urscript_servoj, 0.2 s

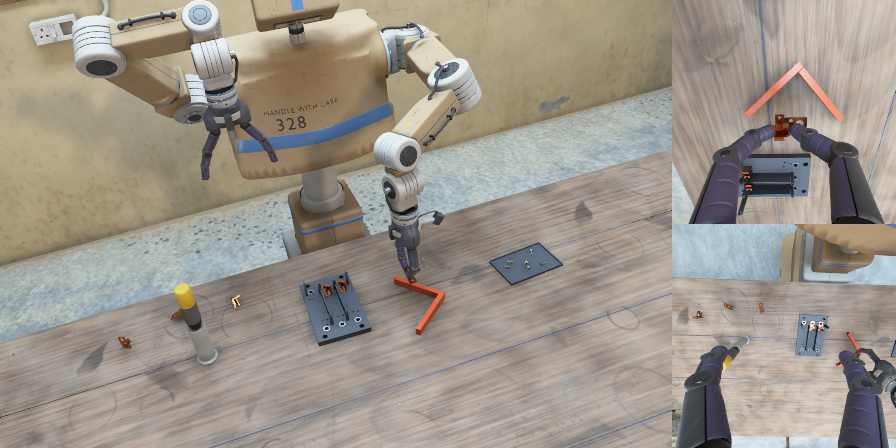R joints 145 32 -97 122 -84 50 90, 273 -216 387, 0 0 -100, 0 100 0, 126, tips 0 -74 146, 0 74 147. L joints 97 1 -112 74 -70 11 -15, 425 90 102, 0 0 -100, 100 1 0, 15, tips 0 15 146, 0 -16 147. Torso joints 498. Base. Camera 1373 -251 1025, -78 16 -61, 28 95 -12
servoj([2.5354, 0.5572, -1.6914, 2.1350, -1.4634, 0.8772, 1.5781]) # right
rq_move(0) # right
set_thumb([0.000, -0.074, 0.146]) # right
set_index([0.000, 0.074, 0.147]) # right
servoj([1.6910, 0.0142, -1.9595, 1.2913, -1.2137, 0.1948, -0.2680]) # left
rq_move(225) # left
set_thumb([0.000, 0.015, 0.146]) # left
set_index([0.000, -0.016, 0.147]) # left
set_torso([0.498])
set_base([0.000, 0.000, 0.0000])

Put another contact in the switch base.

servoj([2.5354, 0.5543, -1.6907, 2.1339, -1.4630, 0.8776, 1.5794]) # right
servoj([1.6910, 0.0170, -1.9590, 1.2937, -1.2131, 0.1941, -0.2682]) # left
rq_move(255) # left
set_thumb([0.000, 0.012, 0.145]) # left
set_index([0.000, -0.012, 0.145]) # left
set_base([0.000, -0.052, 0.0014])
